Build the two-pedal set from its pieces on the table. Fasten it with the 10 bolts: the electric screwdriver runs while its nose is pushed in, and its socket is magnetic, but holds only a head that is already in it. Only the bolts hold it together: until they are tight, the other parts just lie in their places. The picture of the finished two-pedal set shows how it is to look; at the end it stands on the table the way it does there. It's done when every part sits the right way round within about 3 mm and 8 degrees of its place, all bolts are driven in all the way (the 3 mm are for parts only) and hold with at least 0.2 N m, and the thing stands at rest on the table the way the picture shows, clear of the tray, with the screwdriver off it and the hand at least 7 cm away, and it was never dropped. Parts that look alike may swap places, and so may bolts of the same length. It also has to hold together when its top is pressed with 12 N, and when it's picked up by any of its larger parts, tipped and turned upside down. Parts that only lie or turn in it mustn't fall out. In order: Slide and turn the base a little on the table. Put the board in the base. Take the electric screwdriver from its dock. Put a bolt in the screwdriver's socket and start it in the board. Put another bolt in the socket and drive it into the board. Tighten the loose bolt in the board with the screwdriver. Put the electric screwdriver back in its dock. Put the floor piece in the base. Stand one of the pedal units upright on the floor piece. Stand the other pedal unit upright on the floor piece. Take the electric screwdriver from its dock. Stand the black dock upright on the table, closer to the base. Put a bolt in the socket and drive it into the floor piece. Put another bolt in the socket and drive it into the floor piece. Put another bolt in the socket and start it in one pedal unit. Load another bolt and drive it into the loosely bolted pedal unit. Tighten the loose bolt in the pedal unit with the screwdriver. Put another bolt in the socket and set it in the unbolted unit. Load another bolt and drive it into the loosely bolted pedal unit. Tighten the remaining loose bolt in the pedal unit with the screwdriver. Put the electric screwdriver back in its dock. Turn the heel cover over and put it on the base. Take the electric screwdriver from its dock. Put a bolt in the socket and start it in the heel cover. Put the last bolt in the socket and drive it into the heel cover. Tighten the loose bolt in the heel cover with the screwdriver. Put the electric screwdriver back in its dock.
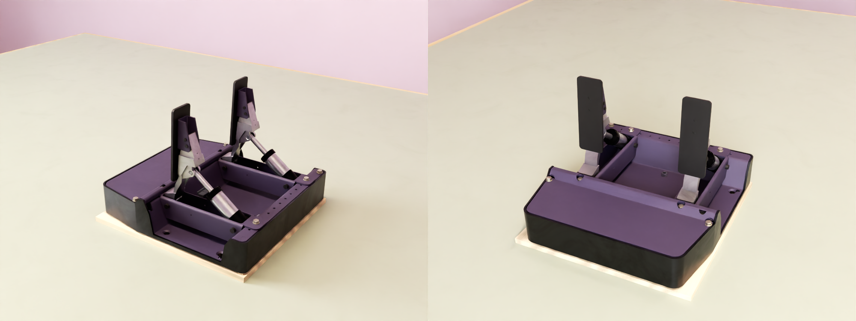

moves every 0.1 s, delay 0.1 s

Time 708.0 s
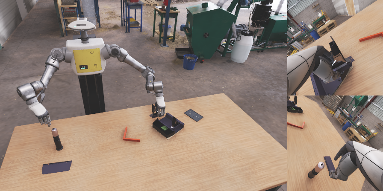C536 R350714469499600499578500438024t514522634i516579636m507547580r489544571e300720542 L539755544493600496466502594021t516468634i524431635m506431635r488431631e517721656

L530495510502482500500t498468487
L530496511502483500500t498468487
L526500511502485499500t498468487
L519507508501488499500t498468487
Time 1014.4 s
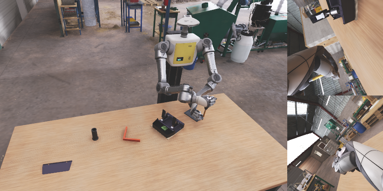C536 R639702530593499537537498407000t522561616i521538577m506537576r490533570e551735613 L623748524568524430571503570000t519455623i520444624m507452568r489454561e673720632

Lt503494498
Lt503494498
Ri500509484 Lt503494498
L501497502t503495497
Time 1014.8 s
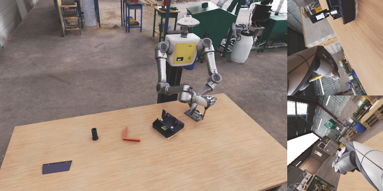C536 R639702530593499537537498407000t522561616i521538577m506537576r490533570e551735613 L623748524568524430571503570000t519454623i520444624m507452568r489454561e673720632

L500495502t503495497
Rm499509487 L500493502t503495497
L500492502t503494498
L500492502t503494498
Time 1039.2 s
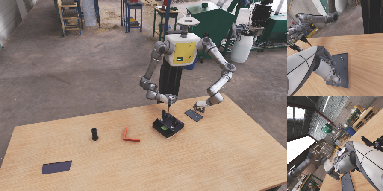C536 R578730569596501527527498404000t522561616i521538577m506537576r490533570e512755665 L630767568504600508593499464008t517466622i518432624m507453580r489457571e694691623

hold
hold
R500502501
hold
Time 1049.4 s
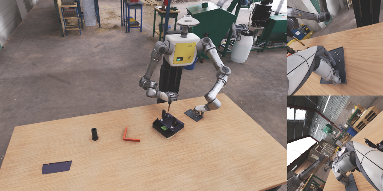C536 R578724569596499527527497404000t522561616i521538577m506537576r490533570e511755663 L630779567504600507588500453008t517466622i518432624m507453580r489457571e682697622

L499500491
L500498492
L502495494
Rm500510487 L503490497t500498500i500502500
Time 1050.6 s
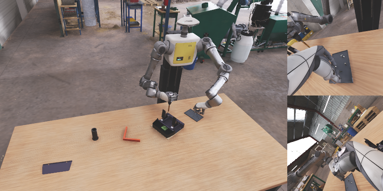C536 R578724569596499527527497404000t522561616i521538577m506537576r490533570e511755663 L629768564505600507588499453005t517464622i519434624m506453580r489457572e684691620

hold
hold
hold
Rr499511489
Rm500509487
hold
hold
hold
hold
hold
hold
hold
Ri501509485
hold
Rm499509487
hold
hold
hold
hold
Rm500509487
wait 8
Rm501509487
hold
hold
hold
Ri501508484r500511489
Lt500501500i500499500
Rm500509487 L500503502
L500509502t500501500
Rr499511489 L499516503500500501500
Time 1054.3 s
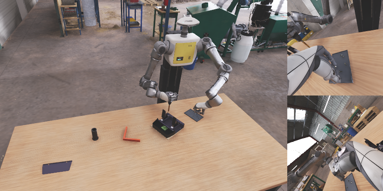C536 R578724569596499528527497404000t522561616i521538577m506537576r491533570e511755663 L629769564505600507588499453006t517465622i519433624m506453581r489457572e683691620

L500521504
L500518504
L500512503
hold
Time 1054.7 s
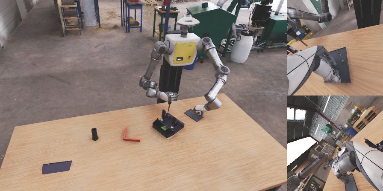C536 R578724569596499527527498404000t522561616i521538577m506537576r491533570e511755663 L629777565504600508588500453006t517465622i519433624m506453581r489457572e679697621

L500500502
hold
Rm499509487
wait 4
Rr499511489 L500501501
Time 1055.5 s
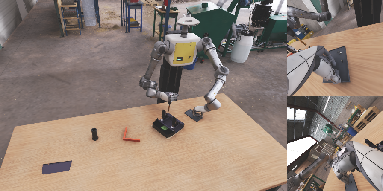C536 R578724569596499528527497404000t522561616i521538577m506537576r490533570e511755663 L629778565504600507588500453006t517465622i519433624m506453581r489457572e679697621

Rm500509487 L500503501
L499504502
L499503502
hold
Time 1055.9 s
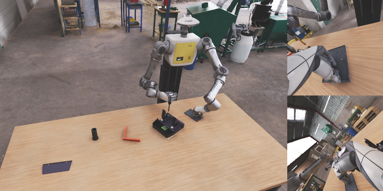C536 R578724569596499527527497404000t522561616i521538577m506537576r490533570e511755663 L628780565504600507588500453006t517465622i519433623m506453581r489457572e677698621

hold
Ri500509484 Li499499501
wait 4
L502500502
Rm501509487 L502499502i499499501
L502499502
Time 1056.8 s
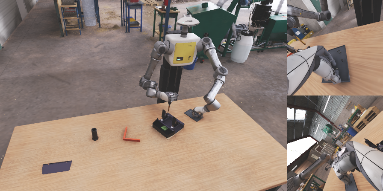C536 R578724569596499528527497404000t522561616i521538577m506537576r490533570e511755663 L628780565504600507588500453006t517465622i518433624m506453581r489457572e677698621

Lt500498500i499501500
Ri501508484 Lt500497499i500502499m500500499r500500499
L501499502t500495499i501506498m500500497r500500497
Rm500509487 Lt500493498i501508497m500500496r500500497
Lt500493498i501507497m500500496r500500497
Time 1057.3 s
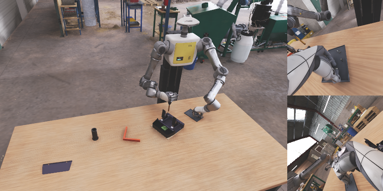C536 R578724569596499528527497404000t522561616i521538577m506537576r490533570e511755663 L629780565504600507588500453003t518463622i519435623m506453579r489457570e678698621

Lt500494498i501506498m500500497r500500497
Lt500498500i500502501m500500497r500500497
Lt499498500i500503500m500500497r500500497
Lt500497499m500500497r500499497
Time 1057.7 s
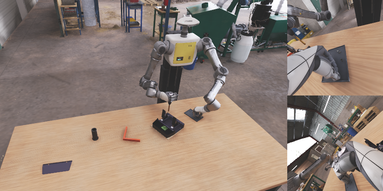C536 R578724569596499528527497404000t522561616i521538577m506537576r490533570e511755663 L629780565504600507588500453000t519456620i520441622m507453573r489457566e678698621

Lt500499500i500501500m500500497r500499497
Lt500498500i500502500m500499498r500499498
Lt500497500r500499499
Lt500496499i501504499m500499499r500499499
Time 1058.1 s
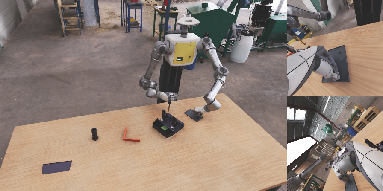C536 R578724569596499528527497404000t522561616i521538577m506537576r490533570e511755663 L629780565504600507588500453000t519456621i520442622m507453570r489455563e678698621

L501500502t500495498i501505498m500499499r500499499
Lt500494498i501506498m500499499r500499499
Lt500494498m500499499r500499499
L500498502
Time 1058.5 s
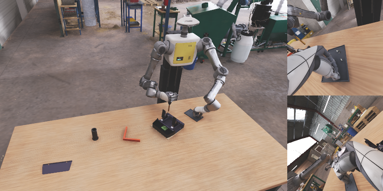C536 R578724569596499528527497404000t522561616i521538577m506537576r490533570e511755663 L629780565504600507588500453000t519456621i520443623m507452569r489454561e678698621

Rm499509487 Lt500494498m500500499r500500499
Li501505497
Lt500494497e488540515
Lt500494497
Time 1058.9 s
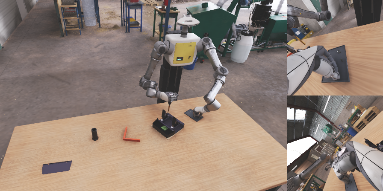C536 R578724569596499528527497404000t522561616i521538577m506537576r490533570e511755663 L629780565504600507588499453000t519455622i520443623m507452568r489454560e677703623

Lt501494497
Rm500509487 L502497501499500499500t500495498
L500494502t500495498i500504498
L500491502t500495498
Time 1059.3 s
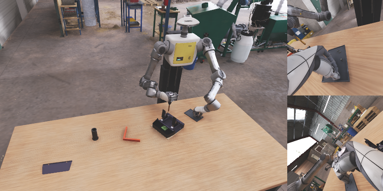C536 R578724569596499528527497404000t522561616i521538577m506537576r490533570e511755663 L629780565504600507588500453000t519455622i520443623m507452568r489454560e676708625

L501489502t500496498i500503498
L501491502t500496498
Lt500496498i500503499
L500498502t500496498
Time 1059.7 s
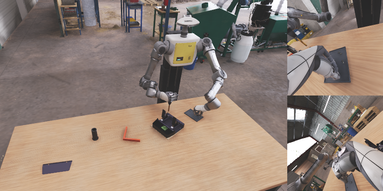C536 R578724569596499528527497404000t522561616i521538577m506537576r490533570e511755663 L629776565505600507588499453000t519455622i520443622m507452568r489454560e679707625

Lt500496499
hold
Rm501509487 Lt500496498
Lt500496498m500500501
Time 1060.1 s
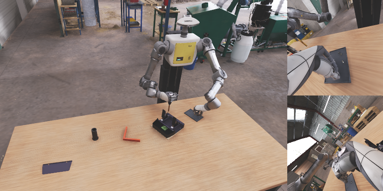C536 R578724569596499528527497404000t522561616i521538577m506537576r490533570e511755663 L629776565505600507588499453000t519455622i520443623m507452568r489454560e679707625

Lt500496498
Lt500496498
Lt500496498
Lt500496498
Rm500509487 L501497501t500496498
R501498501 L500495501499500501500t500496498
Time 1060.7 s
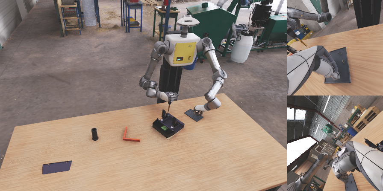C536 R578724569596499528527497404000t522561616i521538577m506537576r490533570e511755663 L629776565504600507588499453000t519455622i520443623m507452568r489454560e679707625

L500491502497500502500t500496498
R501499501 L499488502494500504500t500496498
L499487501491500507500t500496498
L497487500488500509500t500496498
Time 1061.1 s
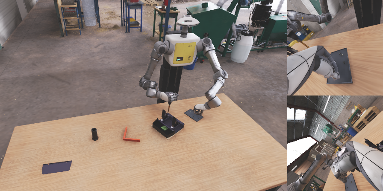C536 R578724569596499528527497404000t522561616i521538577m506537576r490533570e511755663 L628773565502600503588500453000t519455622i520443623m507452568r489454560e683708627

L496488500486500510500t500496498
R501498501r498511488 L496488500486500511500t500496498
L496489501485500512500t500496498
L496490501485501511500t500496498
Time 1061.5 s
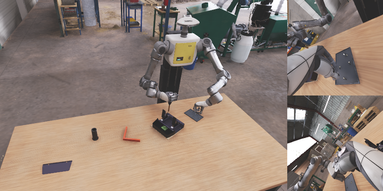C536 R578724569596499528527497404000t522561616i521538577m506537576r490533570e511755663 L626768564487598484588504453000t519455622i520443623m507452568r489454560e693713633

Rr499511489 L496490501485501511500t500496498
L496490501485501511500t500496498
Rm499509487 L496490501484502511500t500496498
L496490500484502510500t500496498
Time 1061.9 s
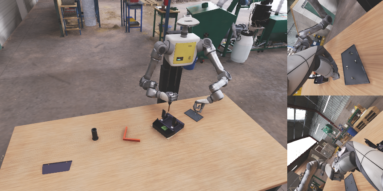C536 R578724569596499528527497404000t522561616i521538577m506537576r490533570e511755663 L623763563472589465586508450000t519455622i520443623m507452568r489454560e700720642

R503496501499499501500 L496490499484502510500t500496498
R507493501499498501500 L496491499484503510500t500496498
R515487500499495501500 L496491499484503510500t500496498
R524480499500491502500i501508484 L495491500484503510500t500496498
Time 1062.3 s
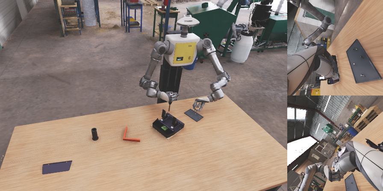C536 R580722569596499530530497405000t522561616i521538577m505537576r490533570e511754659 L621758561456571445583509445000t519455622i520443623m507452568r489454560e702728650

R533474496499487502500m500510487r500511489 L495491500484503510500t500496498
R538471494499485501500 L495492498484503510500t500496498
R542468495499484501500 L495492498485504509500t500497498
R543466496499483502500 L495491498484504509500t500497499
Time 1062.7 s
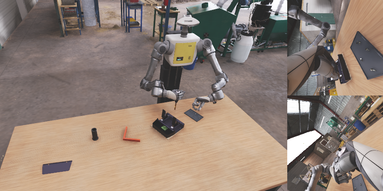C536 R594712567588500548548497412000t522561616i521538577m506537576r490533570e515749640 L618754560444550434579508439000t519455622i520443623m507452568r489454560e700733655

R544465497499483501500 L495491499485504509500t499496499
R543465497500484501500m501510487 L496493499486503507500t499496499
R541467497500485501500 L496495500489503505500t500496498
R537470497500487501500 L497496500493502504500t500496498i501504498
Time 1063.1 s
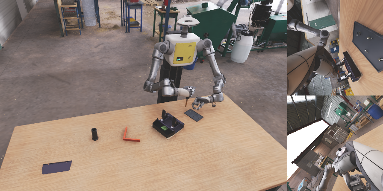C536 R609700565575500566566497425000t522561616i521538577m506537576r490533570e523741624 L616751559436531430575505434000t519455622i520443623m507452568r489454560e697737658

R529476498500490501500 L498497501496501503500t500496498
R520484500499493501500 Lt500496498
R510490501499496501500 Lt499496498
Lt499496498
